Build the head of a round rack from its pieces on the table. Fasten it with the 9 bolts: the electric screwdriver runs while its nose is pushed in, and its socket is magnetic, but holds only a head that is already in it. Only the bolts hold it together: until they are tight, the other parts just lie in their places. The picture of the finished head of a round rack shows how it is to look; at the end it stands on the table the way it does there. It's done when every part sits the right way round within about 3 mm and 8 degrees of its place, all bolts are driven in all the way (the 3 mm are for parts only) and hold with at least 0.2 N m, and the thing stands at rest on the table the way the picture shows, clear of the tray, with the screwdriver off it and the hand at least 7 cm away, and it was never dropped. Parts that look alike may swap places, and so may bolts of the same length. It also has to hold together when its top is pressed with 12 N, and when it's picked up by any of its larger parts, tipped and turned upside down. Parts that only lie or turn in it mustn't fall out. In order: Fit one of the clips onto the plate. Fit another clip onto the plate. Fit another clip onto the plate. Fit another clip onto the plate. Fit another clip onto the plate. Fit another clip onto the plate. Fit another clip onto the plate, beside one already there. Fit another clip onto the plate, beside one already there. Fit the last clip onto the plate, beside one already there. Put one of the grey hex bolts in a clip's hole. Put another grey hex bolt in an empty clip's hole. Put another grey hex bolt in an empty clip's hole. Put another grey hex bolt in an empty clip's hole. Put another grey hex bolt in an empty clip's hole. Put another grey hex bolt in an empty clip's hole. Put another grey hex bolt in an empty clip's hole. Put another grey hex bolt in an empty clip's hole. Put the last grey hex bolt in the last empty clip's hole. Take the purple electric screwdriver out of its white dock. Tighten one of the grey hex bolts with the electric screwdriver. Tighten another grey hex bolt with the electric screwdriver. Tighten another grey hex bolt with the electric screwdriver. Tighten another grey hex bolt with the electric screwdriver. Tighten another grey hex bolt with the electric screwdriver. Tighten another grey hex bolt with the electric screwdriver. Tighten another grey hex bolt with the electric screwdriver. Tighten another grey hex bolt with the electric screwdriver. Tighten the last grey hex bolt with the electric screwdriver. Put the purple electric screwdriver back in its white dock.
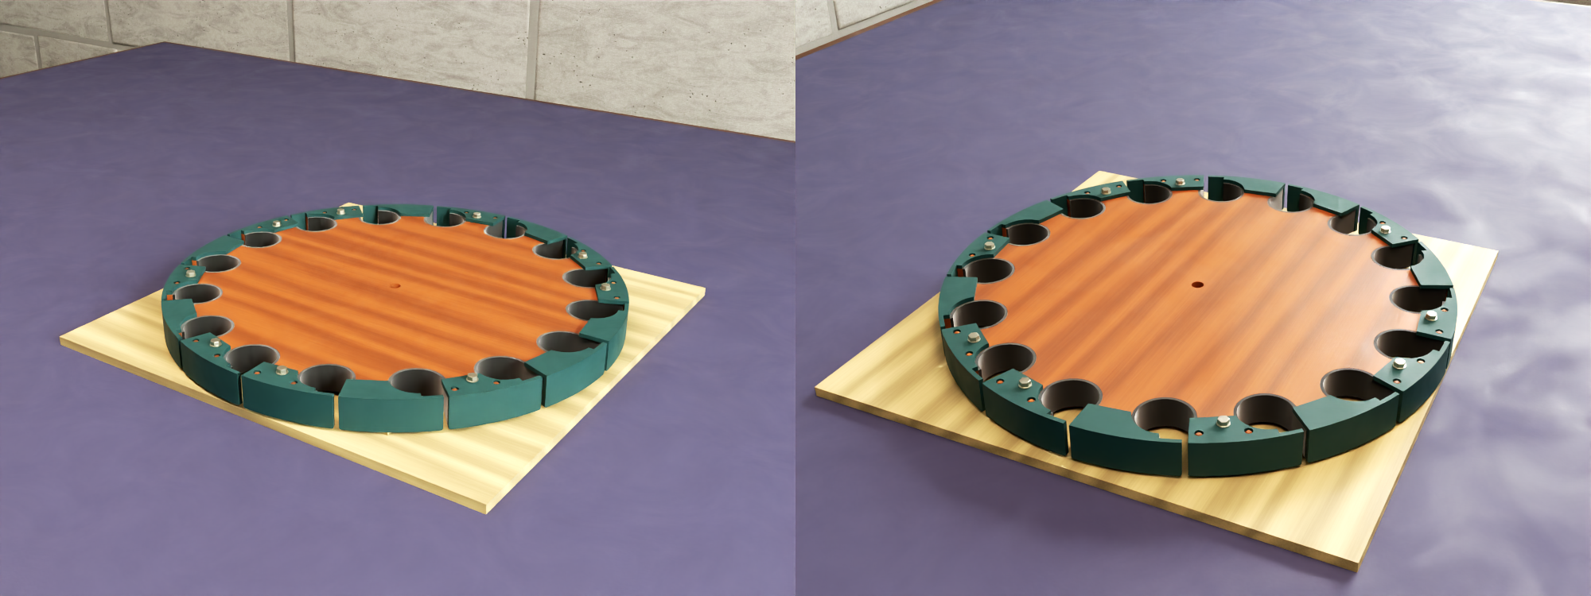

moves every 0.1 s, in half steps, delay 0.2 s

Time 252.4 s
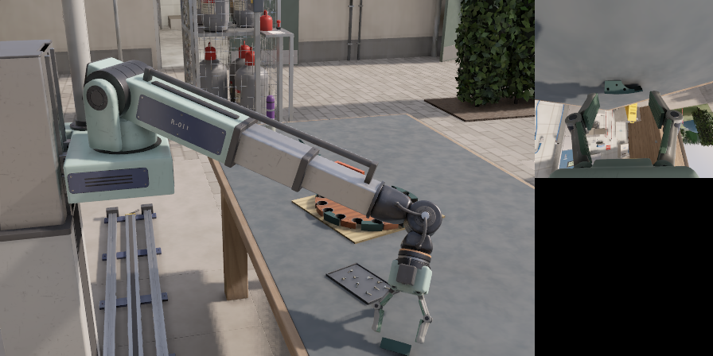C521 R558675487472579446588497452072e552623527

hold
R500502500
hold
hold
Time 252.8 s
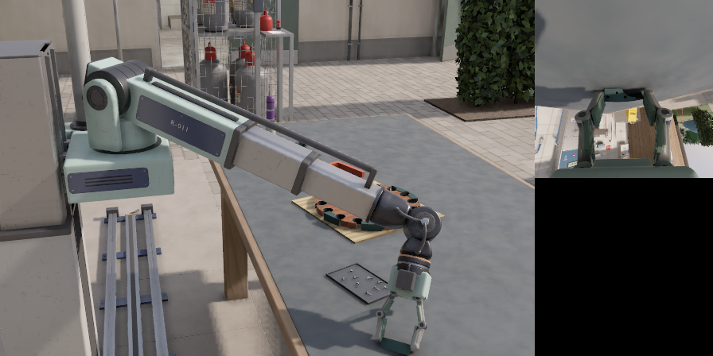C521 R558677487472579446588497452056e552624527

R500502500500500500495
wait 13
R500500500
R499484503
R501464511
R505448538503498501500
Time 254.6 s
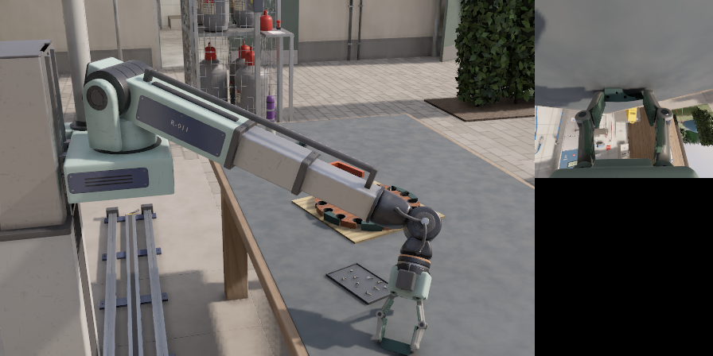C521 R558677487472579445588498452056e552624527

R510444572506494503500
R516452603512490505500
R516462621517486507500
R518472632520484507500
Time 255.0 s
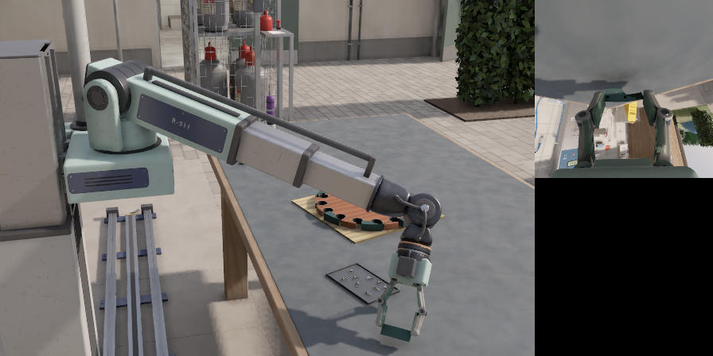C521 R559669494473580447589499454056e553616534

R515480635520482507500
R514486638520482507500
R514486638519482506500
R513486636521482505500
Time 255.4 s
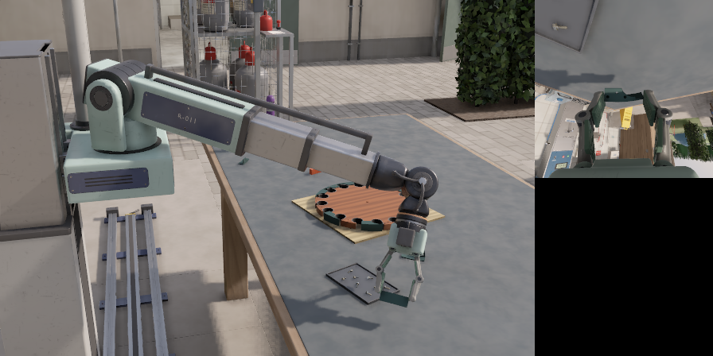C521 R562664515474584453592507462056e554610550

R513486636521484505500
R513490636519484506500
R514494638519484506500
R517496639518482504500
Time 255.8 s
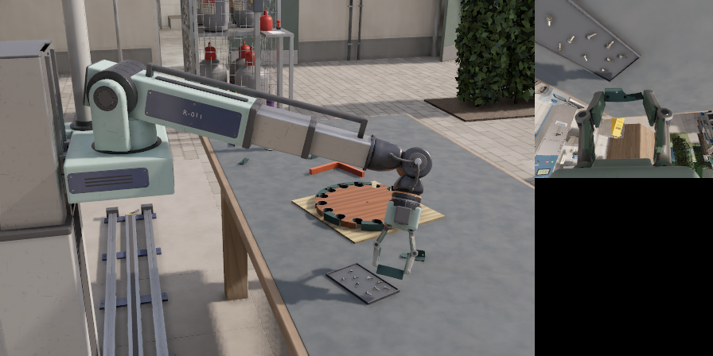C521 R564662538476588460595513473056e554606566

R521496639520482503500
R520496640520482503500
R518494641518484504500
R515492640517484502500
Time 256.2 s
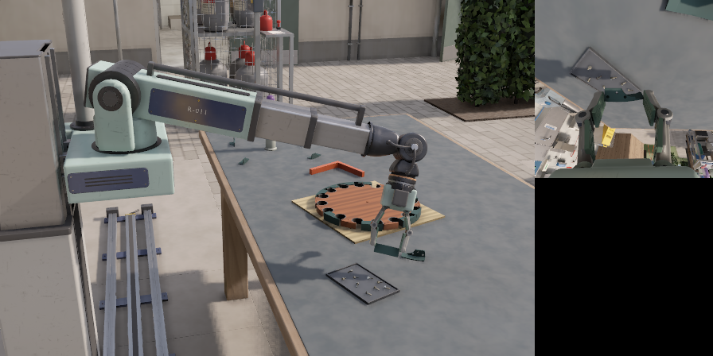C521 R567661561478592466597518485056e556604583

R516492642517482502500
R516494642519482501500
R514498643519482501500
R515500640519482501500
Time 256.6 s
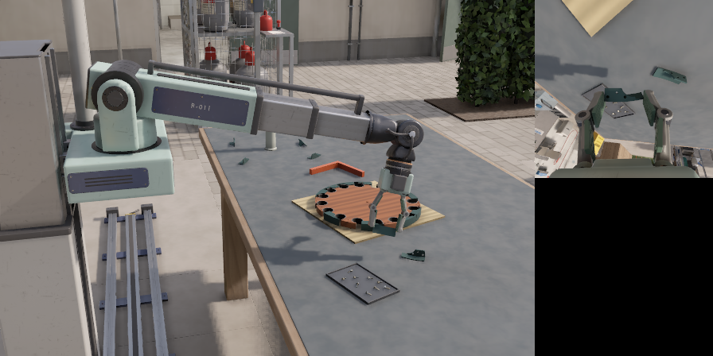C521 R570659584480594473598520496056e558602599

R516500637517482502500
R517498635516482500500
R514498634516482500500
R512498635518482499500
